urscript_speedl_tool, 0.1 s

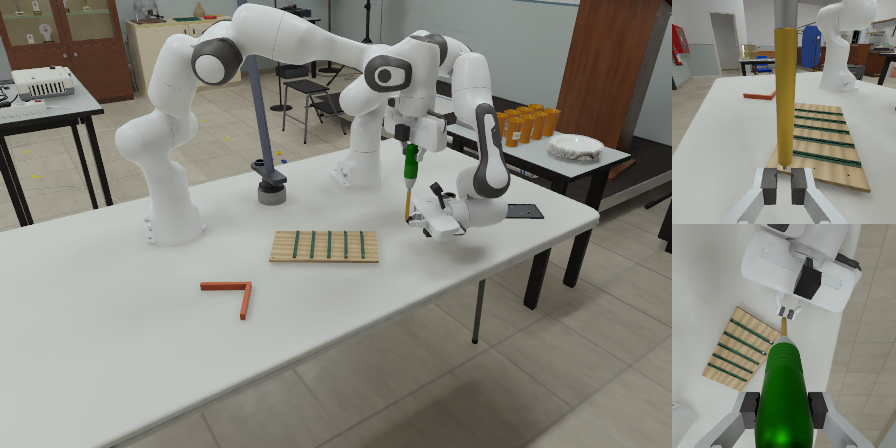R 199 470 1204, -1 100 -1, 55 0 -83, 36. L 213 673 1207, -97 1 -23, -23 0 97, 10. Camera 786, 0 49 87, 100 0 0

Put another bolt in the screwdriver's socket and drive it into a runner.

speedl(in_tool([-0.106, -0.053, -0.014, 0.00, 0.00, 0.00]), a=5) # right
rq_move(254) # right
speedl(in_tool([0.043, -0.030, -0.155, -0.02, -0.38, -0.06]), a=5) # left
rq_move(232) # left
